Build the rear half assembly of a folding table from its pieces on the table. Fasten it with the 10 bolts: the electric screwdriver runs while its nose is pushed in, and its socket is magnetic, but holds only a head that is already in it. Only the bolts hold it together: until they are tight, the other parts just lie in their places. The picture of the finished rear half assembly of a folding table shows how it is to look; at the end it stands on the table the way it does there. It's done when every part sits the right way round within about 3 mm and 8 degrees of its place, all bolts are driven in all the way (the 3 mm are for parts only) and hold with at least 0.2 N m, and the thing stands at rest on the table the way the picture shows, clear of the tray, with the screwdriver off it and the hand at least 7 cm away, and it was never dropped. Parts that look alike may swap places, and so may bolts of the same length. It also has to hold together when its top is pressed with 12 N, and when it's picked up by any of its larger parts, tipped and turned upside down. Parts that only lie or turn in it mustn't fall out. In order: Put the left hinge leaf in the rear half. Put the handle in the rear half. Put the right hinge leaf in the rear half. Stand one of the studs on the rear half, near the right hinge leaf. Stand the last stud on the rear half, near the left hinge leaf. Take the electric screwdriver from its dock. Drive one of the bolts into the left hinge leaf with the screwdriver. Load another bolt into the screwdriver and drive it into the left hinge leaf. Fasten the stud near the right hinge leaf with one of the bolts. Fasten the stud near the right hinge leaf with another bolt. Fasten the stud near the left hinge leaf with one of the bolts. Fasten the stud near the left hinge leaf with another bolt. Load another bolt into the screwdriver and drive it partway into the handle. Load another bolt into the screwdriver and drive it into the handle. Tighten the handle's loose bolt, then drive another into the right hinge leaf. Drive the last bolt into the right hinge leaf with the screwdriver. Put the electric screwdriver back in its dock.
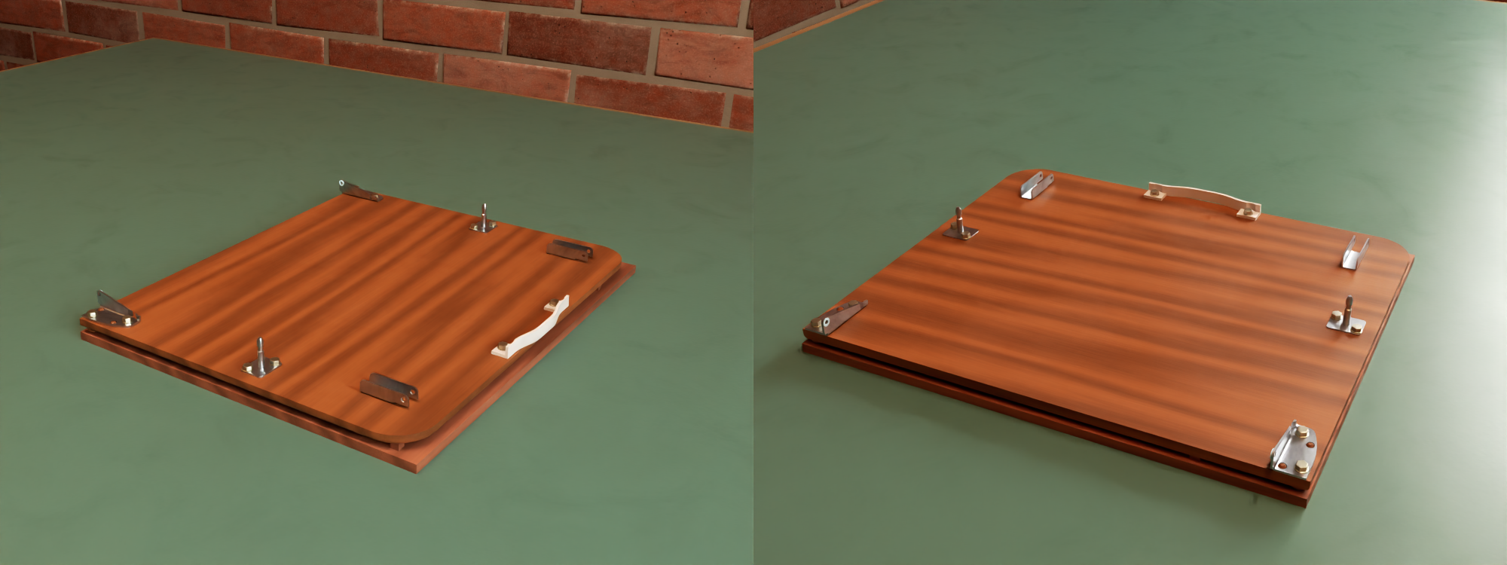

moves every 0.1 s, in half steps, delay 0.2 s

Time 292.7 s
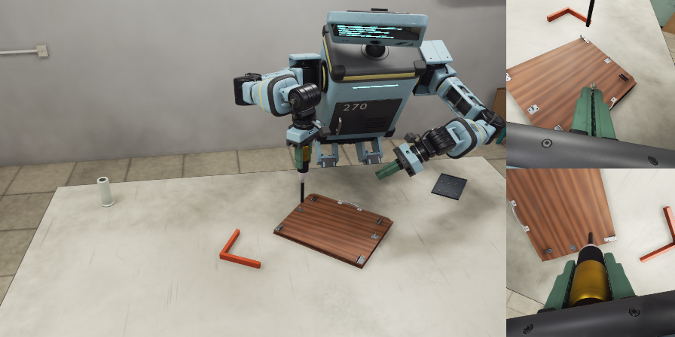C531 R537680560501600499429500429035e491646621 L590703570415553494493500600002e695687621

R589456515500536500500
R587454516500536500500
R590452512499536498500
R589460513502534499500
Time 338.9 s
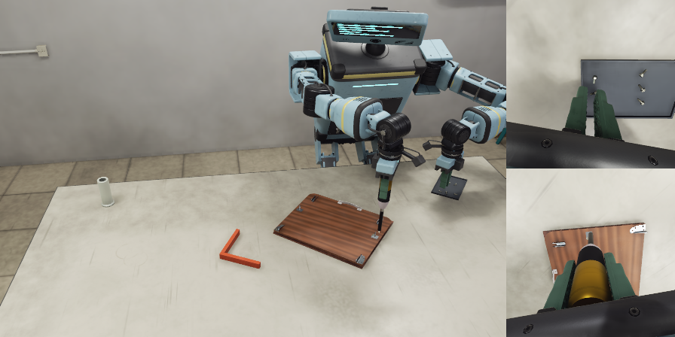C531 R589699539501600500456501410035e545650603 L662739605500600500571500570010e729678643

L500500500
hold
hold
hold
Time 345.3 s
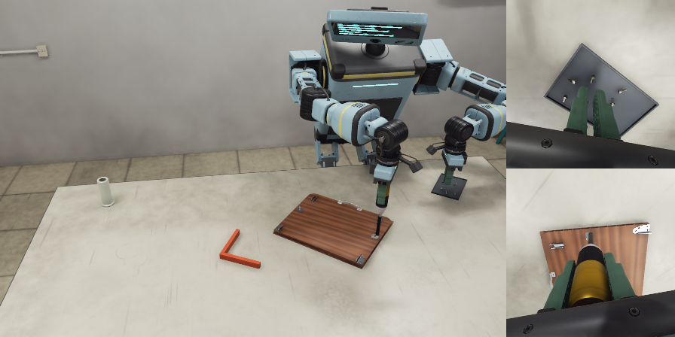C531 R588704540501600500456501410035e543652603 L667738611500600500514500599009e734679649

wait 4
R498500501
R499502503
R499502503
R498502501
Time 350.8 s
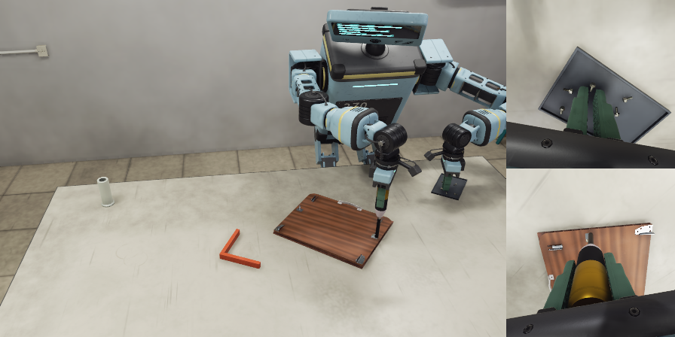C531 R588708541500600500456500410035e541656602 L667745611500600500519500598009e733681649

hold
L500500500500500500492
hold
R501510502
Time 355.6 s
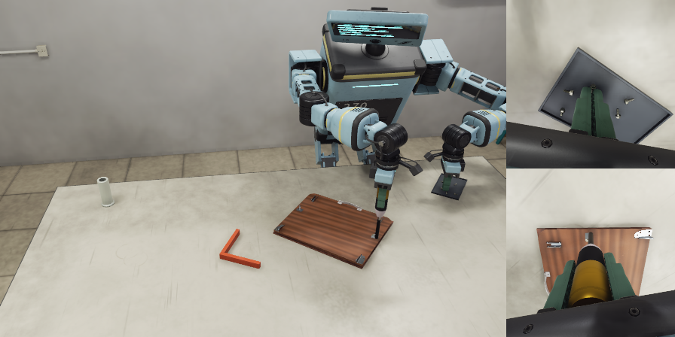C531 R588708540500600500461500408035e542656602 L667745611500600500519500598002e733681649

R501494502500496500500
R500494500500510500500
R499494498
R500494500500500500500
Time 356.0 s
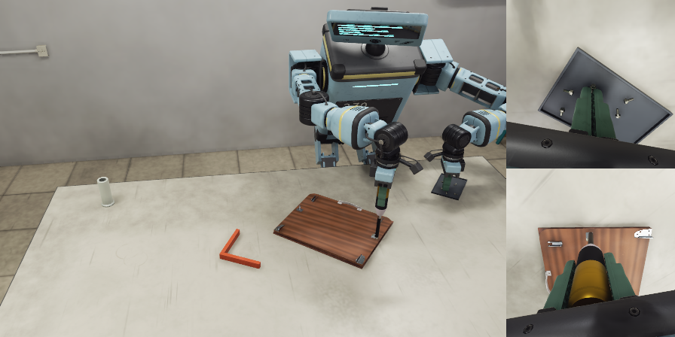C531 R588706541500600500460500408035e542656602 L667745611500600500519500598002e733681649

R500494500500496500500
hold
hold
hold
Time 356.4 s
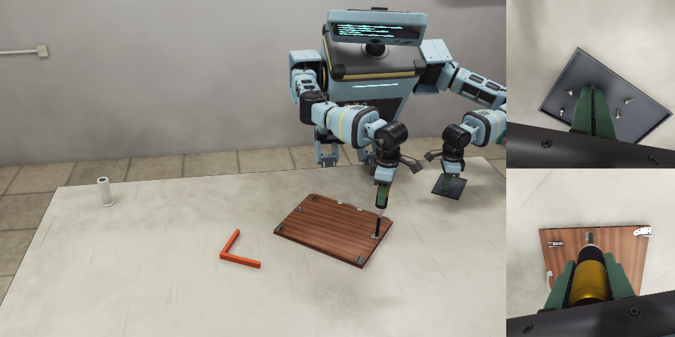C531 R588706540500600500461500408035e542655602 L667745611500600500519500598002e733681649

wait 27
R501498502
hold
R500492500 L502494499
R500474500 L502478499
R500450504500504500500 L493458494500500504500
R499422513500514500500 L477440485499498513500
R499406526500528500500e481448507 L454436475499496524500
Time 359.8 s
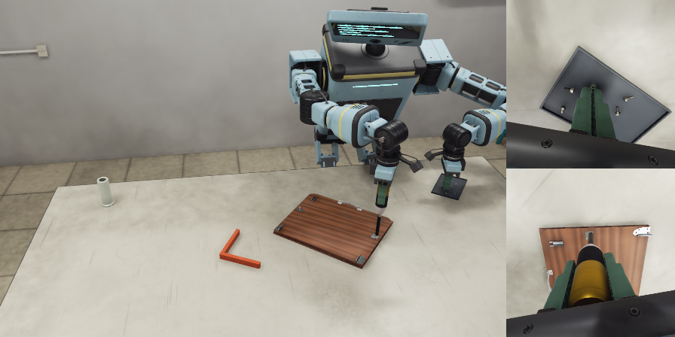C531 R588702541500600500460500408035e542653602 L667742611500600500519500598002e733679649

R501402542500544500500 L426448464498494535500
R501408553500554500500 L407460459499492541500
R502414555500560500500 L400466457500492545500e475514473
R504414556500564500500 L401464454499490548500
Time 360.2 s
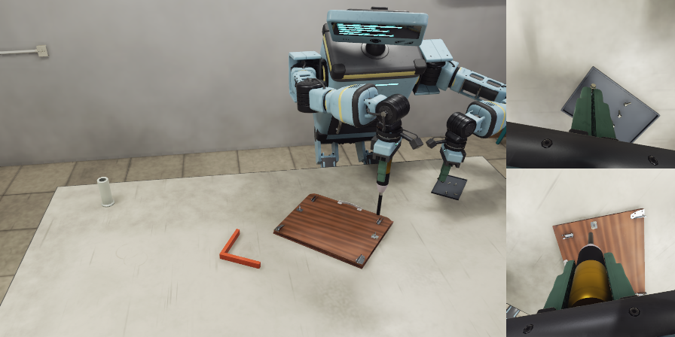C531 R588680549500600500434500425035e537643604 L652729603476597498514505599002e731679645

R507414553500564500500e484442519 L406464450499490548500
R509414552500562500500e490432525 L412464448501492547500
R506418554499560498500 L411462446501492547500
R503432548502552499500 L410462449501492547500
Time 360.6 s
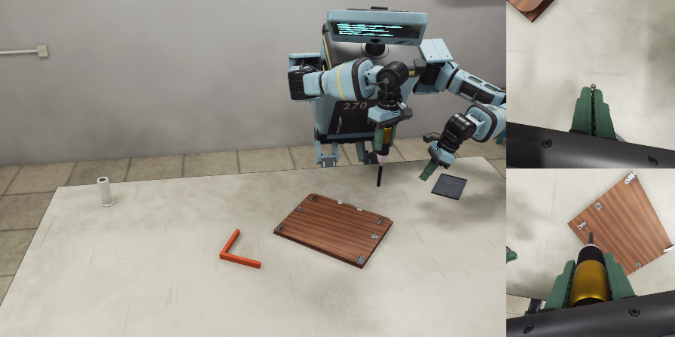C531 R589664559500600499409500458035e533630608 L633722594448585496506508599002e724683640

R503444535500538500500e498464518 L413454448501492547500
R504466522500524500500 L414456449503494546500
R502484510500512500500 L410458449503494548500
L410462451503494546500
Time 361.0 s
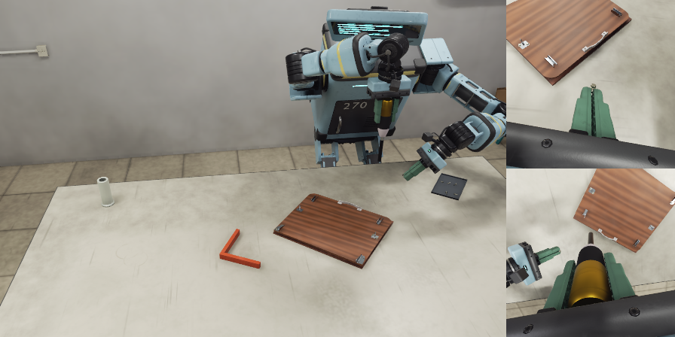C531 R590651568500600499400500491035e532623612 L614713583422562494498507600002e714691634

L420464458504496544500
L433470466504496537500
L451478474502496527500
L469488482500498517500
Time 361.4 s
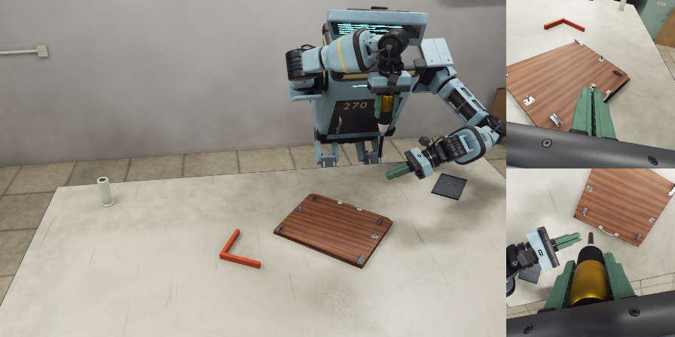C531 R590650569500600499400500495035e532623612 L596704573406534494494502600002e699701630

L486494491
hold
hold
hold
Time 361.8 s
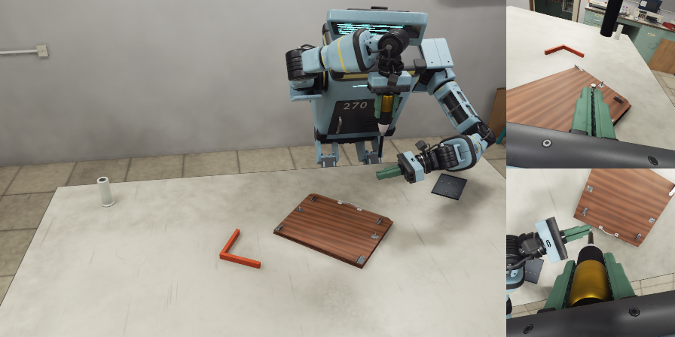C531 R590650569500600499400500494035e532623612 L590702570403524492492501600002e694703630

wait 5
R500500500
R500512500
R499526498
R499540498
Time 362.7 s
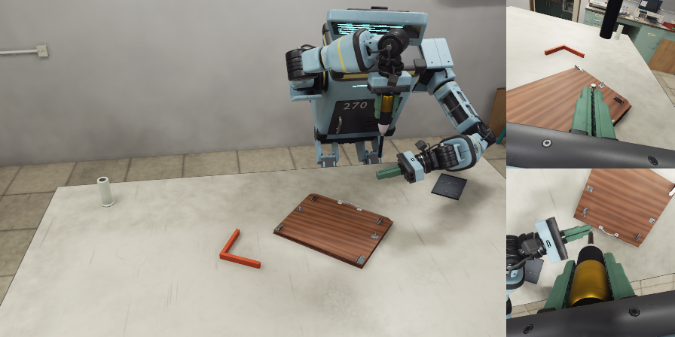C531 R590651569500600499400500494035e532623611 L590702570403524492492501600002e694703630

R497544499501500497500
R498536501
R501522502
R501510502
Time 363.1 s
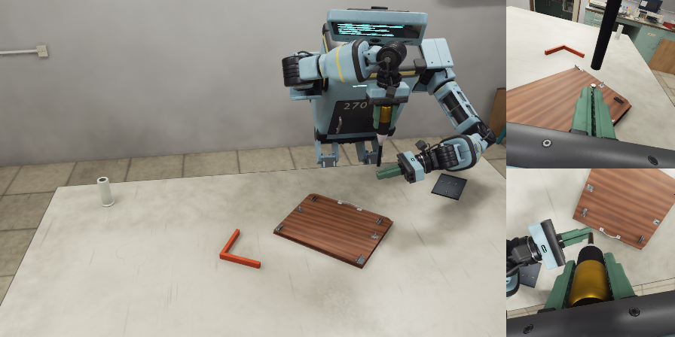C531 R590661569501600499400501494035e528628610 L590702570403524492492501600002e695703630

hold
hold
hold
hold
hold
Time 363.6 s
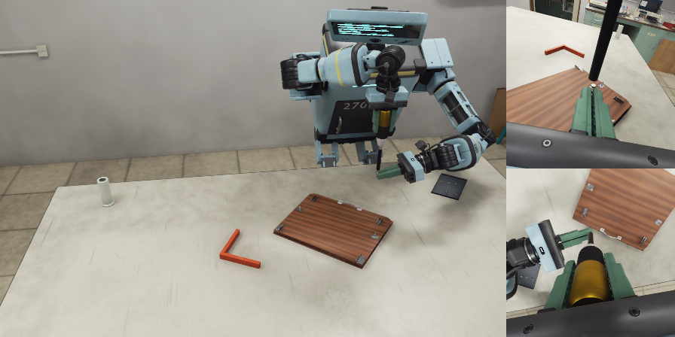C531 R590661569501600499400501494035e528629609 L590702570403524492492501600002e694703630

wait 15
L502498499
L501494497
L502492495
L500492496
L499492498
L500494500
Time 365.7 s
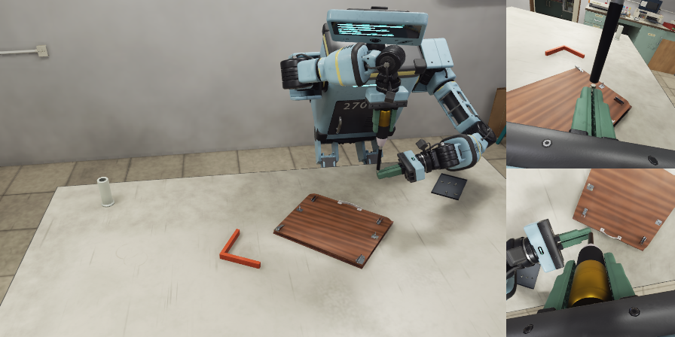C531 R590661569501600499400501494035e528629610 L590701569403524492492501600002e694702629

L501496502
L501496502
hold
L500496500
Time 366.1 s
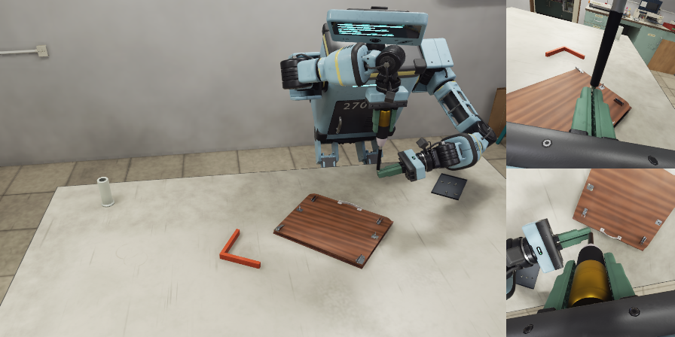C531 R590661569501600499400501494035e528629610 L590700569403524492492501600002e695702629

L500494500
hold
hold
hold
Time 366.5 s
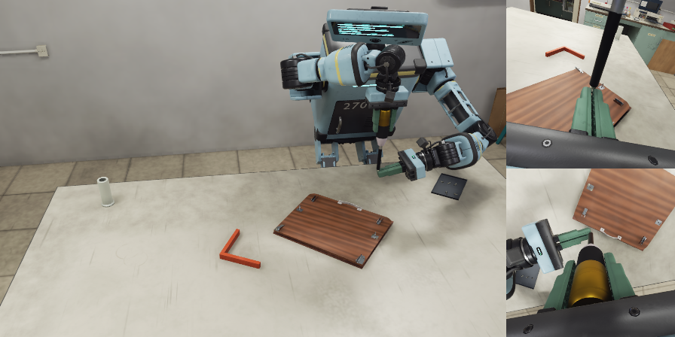C531 R590661569501600499400501494035e528629610 L590699569403524492492501600002e695701629

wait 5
L500500500
L498500501
L496500501501500502500
R502500499500476500500e503498501 L496498501
R502500499500440500500
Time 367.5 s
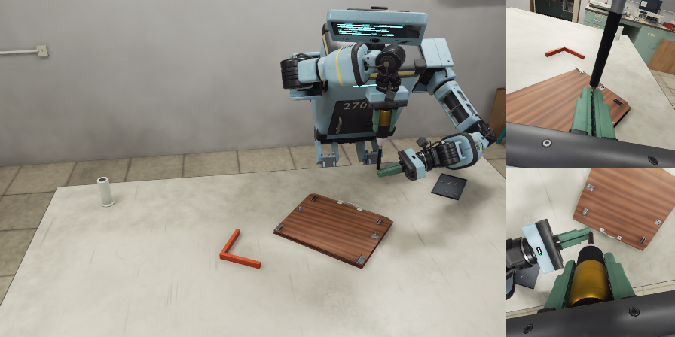C531 R590661569501600499400501494035e528629610 L590699569403524492492501600002e694702629

R502498499500418500500e499504498
R500498500499412498500e497492503 L502496499
R500500500499410498500
R500502500500408500500e502506499
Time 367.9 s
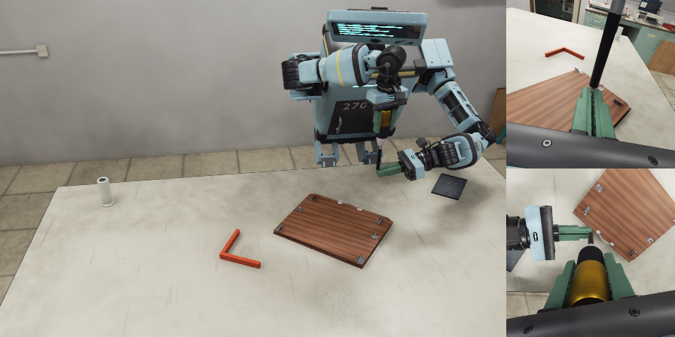C531 R590661569501600500413500450035e528628610 L590699569403524492492500600002e694701629

R501498497498420501500
R502500499500442500500
R502500499500476500500
R500500500498508501500
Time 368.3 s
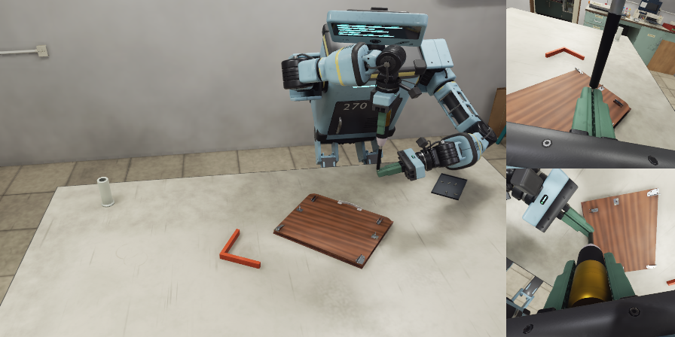C531 R590661569501600501462501408035e529630609 L590699569403524492492500600001e694702629

R500500500498518501500
hold
hold
hold
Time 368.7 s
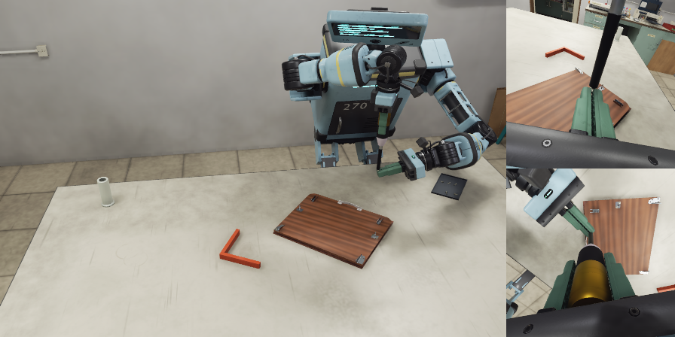C531 R590661569501600501457501410035e529630609 L590699569403524492492500600002e694702629

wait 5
L501500502
R500500500500508500500
R499498498498538501500e495490504 L500500500
R497496499498570501500
R497496499498586501500
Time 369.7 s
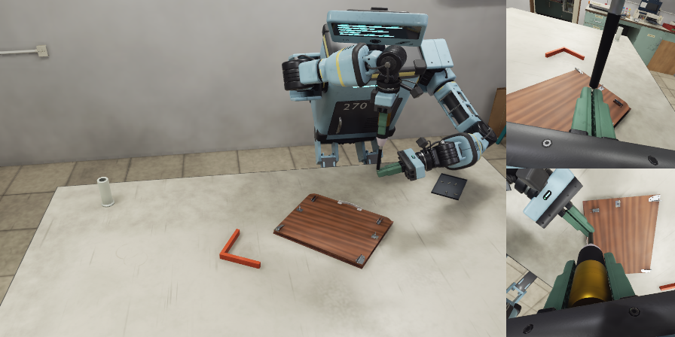C531 R590661569501600501451501413035e529629609 L590699569403524492492500600002e694702629

R497502499500590500500e497490508 L501504502
R498498501498592501500
R499498503498588501500
R499496503498570501500
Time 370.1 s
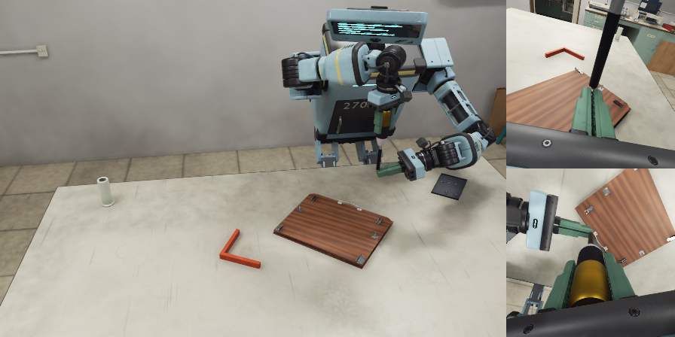C531 R590661568501600501409501460035e528627610 L590699569403524492492500600002e694702629

R500498500500546500500e498490505
R500500500500510500500
R500500500500484500500
R500500500500484500500
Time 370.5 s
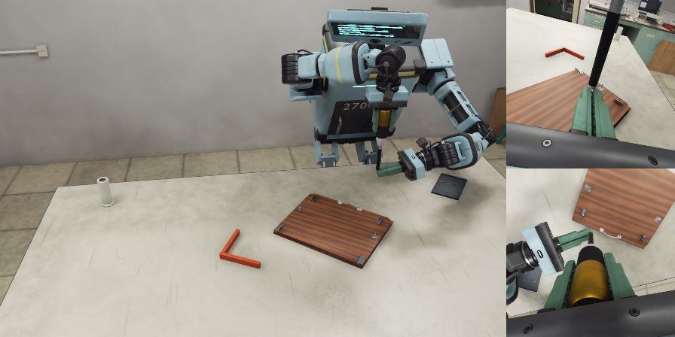C531 R590661568500600499400500501035e528625611 L590699569403523493492500600002e694702629

R500498500
hold
hold
hold
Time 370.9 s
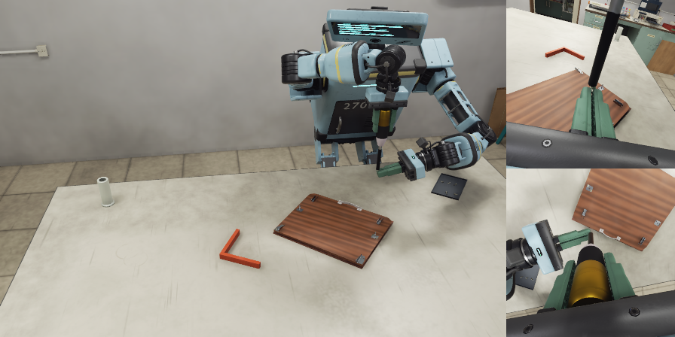C531 R590661568500600499400500494035e528626611 L590699569403524493492500600002e694702629

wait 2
L500502500
L502508499
L501512504
L498512507
L498508507
hold
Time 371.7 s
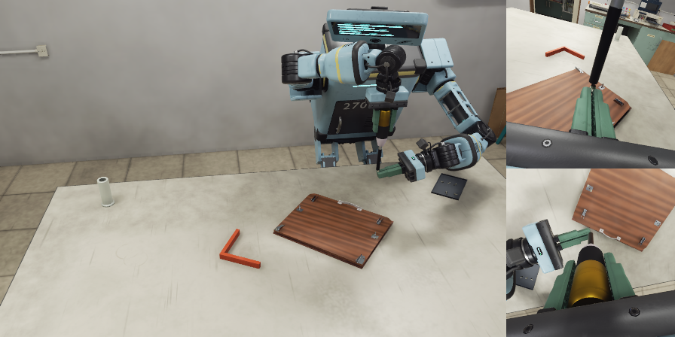C531 R590661568500600499400500494035e528626611 L590701569403523492492500600002e694703630

L500502500
hold
hold
hold
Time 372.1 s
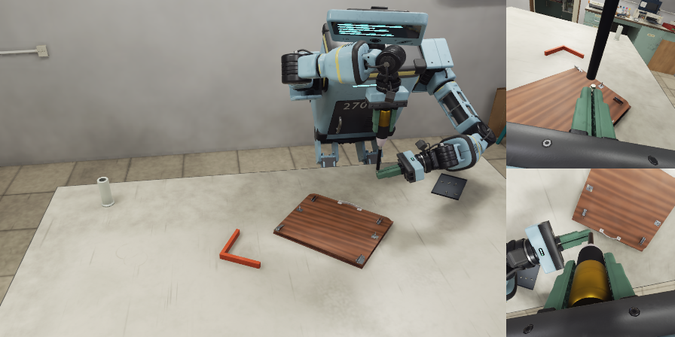C531 R590661568500600499400500494035e528626611 L590702570403523493492500600002e694703630

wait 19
L500498500
L500494496
L500490494
L500490494
L499492496
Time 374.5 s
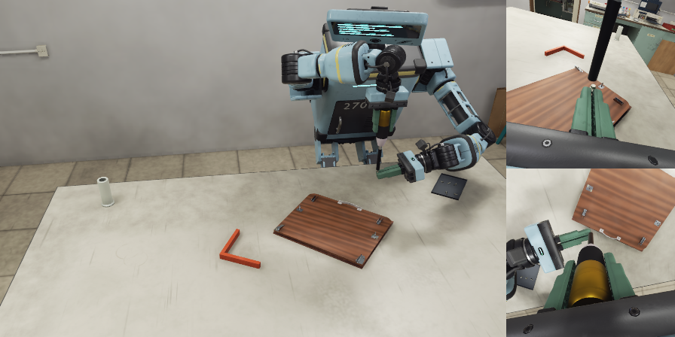C531 R590661568500600499400500494035e528626611 L590700569403523493492500600002e694703629

L499494498
L500496500
L502496499
L502496499
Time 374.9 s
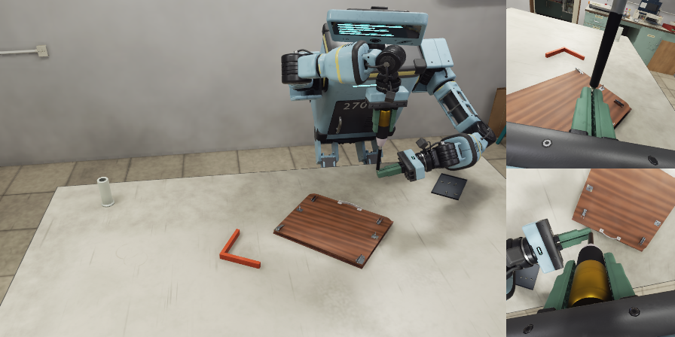C531 R590661568500600499400500494035e528626611 L590699568403523493492500600002e694702629

L500496500
L500496500
R500498500500500500500 L500498500
hold
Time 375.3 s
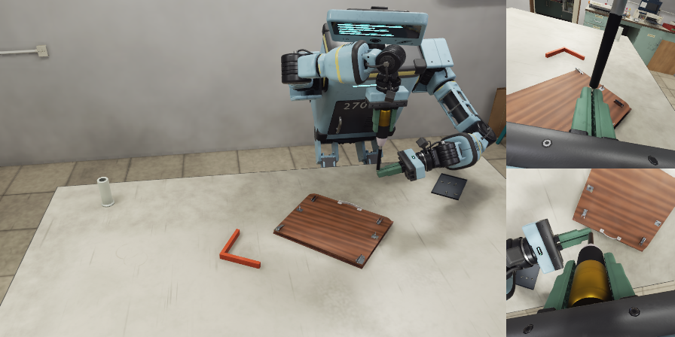C531 R590661568501600499400501494035e528626611 L590699568403524492492500600002e694701628

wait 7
R500500500500498500500 L501498502
R500498500500472500500
R502498499500438500500 L500496500
R502500499500418500500
R502500499500410500500e500508496
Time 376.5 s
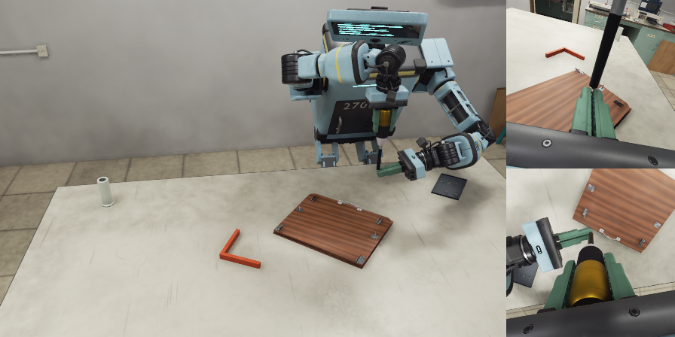C531 R590661568501600499404501472035e528627610 L590699568403524492492500600002e694701628

R501498502499408498500
R501498502499410498500
R500502500500424500500e502506499
R500498500500444500500e500488506
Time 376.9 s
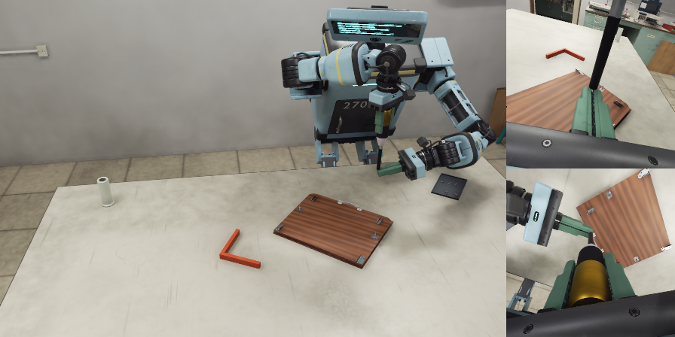C531 R590661568501600500443501418035e528629609 L590698568403523492492500600002e694701629

R500498500500478500500
R501494502500512500500
R500500500500518500500
R500500500500508500500
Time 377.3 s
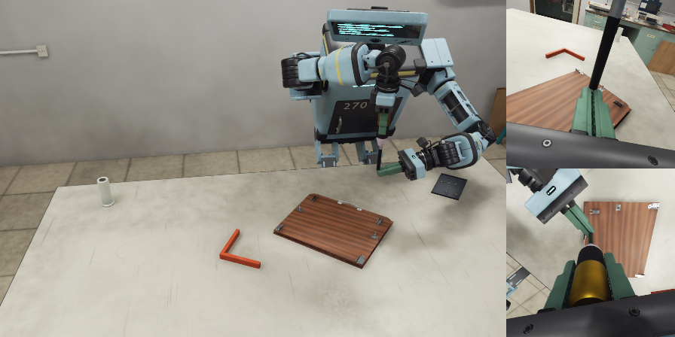C531 R590661568501600500463501407035e528628610 L590698568403524492492500600002e694701628

hold
hold
hold
hold
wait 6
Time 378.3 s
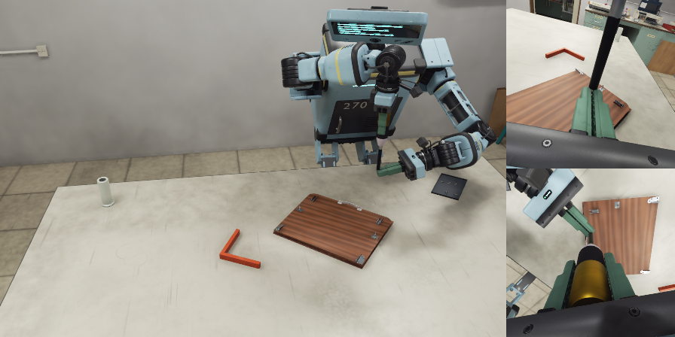C531 R590661568501600500457501410035e528628610 L590698568403524493492500600002e694701628

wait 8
L500500500500500500515
L500500500500500500509
hold
hold
hold
hold
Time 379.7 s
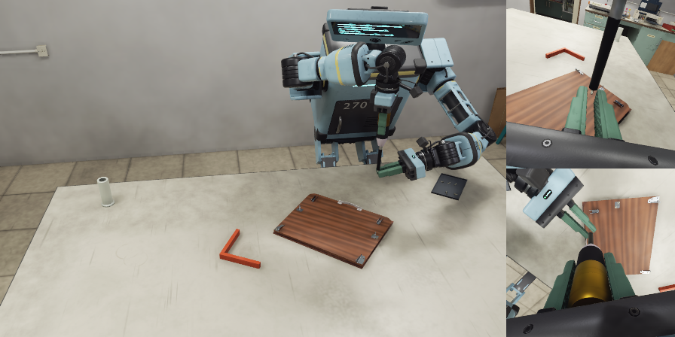C531 R590661568501600500457501410035e528628610 L590698568403524493492500600011e694701628

R498496501 L501502502
R490490502e491490505 L516500502
R479486506 L536500503497500499500
R455504511 L556506511488504490500
R431532516 L571518522477508479500
R417550519e411528519 L573524528467512470500
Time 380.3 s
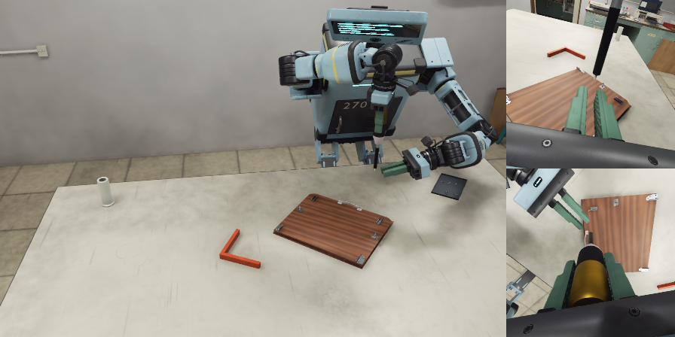C531 R585661570501600500457500410035e523627611 L597699570404526492493505600011e699701631

R414556522 L565532531462518463500
R415554524 L560534533461522459500
R414550522500502500500 L559530531461524459500
R411552524e419530540 L562534532463528460500
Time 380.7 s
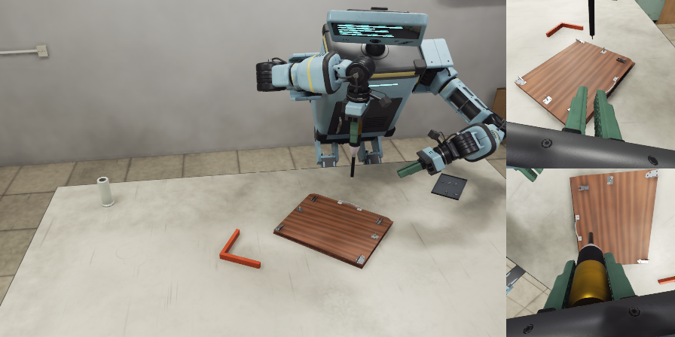C531 R566673574502600500457500410035e503635616 L612705576413548493510531594011e711696635

R408552522 L562534532465530460500
R410550522 L562532532467534459500
R411552519 L562532534470536460500
R419552518501500502500 L562526534472538461500
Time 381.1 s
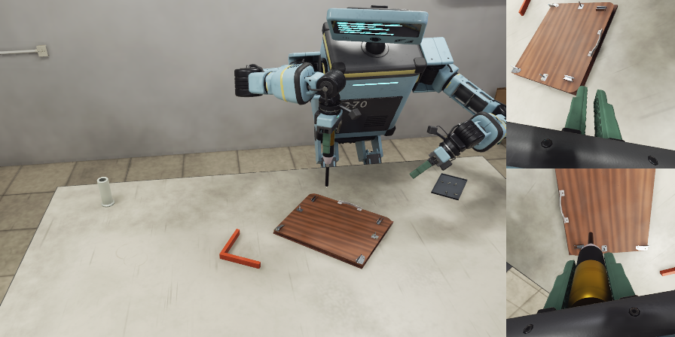C531 R544686580502600500456500410035e486643626 L627714584432573495547548574011e719689638

R429554516 L565528535474540461500
R453550512 L566530533477542462500
R478540504e485512516 L567532530481542460500
R496522500 L566532528485544461500
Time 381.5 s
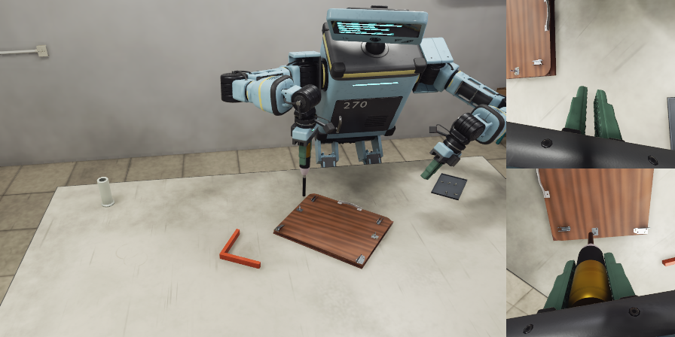C531 R531697582501600500456500410035e476650635 L640719590452587496575544549011e725684641

R500506500 L564530527488546462503
L563528529490548463500
L562526532492548462500
R500498500 L559536531497544465496
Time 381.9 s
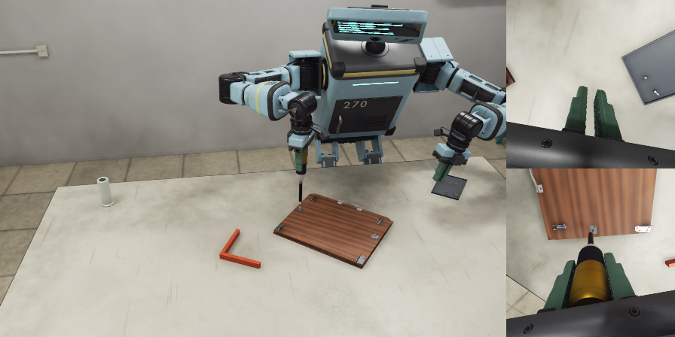C531 R531700582501600500456500410035e475650636 L656726597481598498598519510014e728680643

L555548526499538470500
L536548516501524480500
L514538508501510491500
L501522502
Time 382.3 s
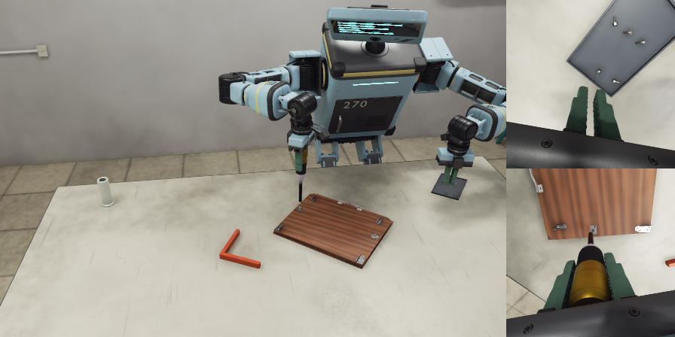C531 R531700582501600500456500410035e475650636 L665735602499600500599501488009e729680645

L498508501
hold
L500500500
hold
hold
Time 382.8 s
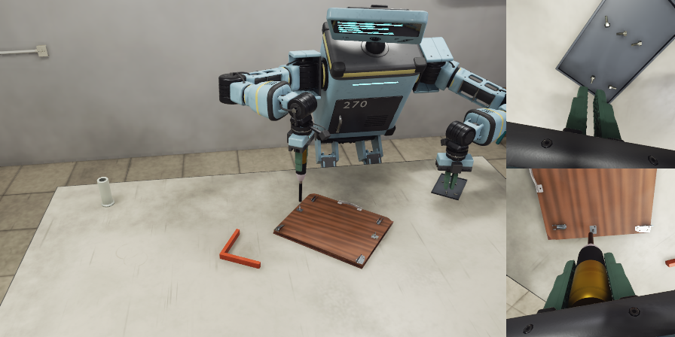C531 R531700582501600500456500410035e475650636 L665738602500600500599500487009e729681645

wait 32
L500502504500500500504
R495506504 L502510516
R492514507 L504518528
R494518507 L504522526500500500497
